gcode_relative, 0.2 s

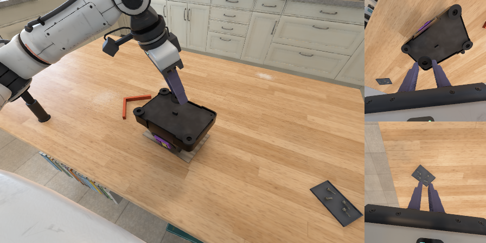R 456 -303 201, 16 1 -99, 18 98 4, 17. L 494 207 248, 24 -21 -95, 62 78 -1, 39. Base. Head 25 47. Camera 142 34 557, 62 29 -73, 42 -91 0

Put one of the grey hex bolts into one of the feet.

T1 G91 G1 X16.4 Y-4.7 Z-27.5 A0.4 B1.9 C-11.9 S9.3
T2 G91 G1 X31.0 Y-28.8 Z-15.6 A-1.4 B-1.1 C-7.4 S0.1
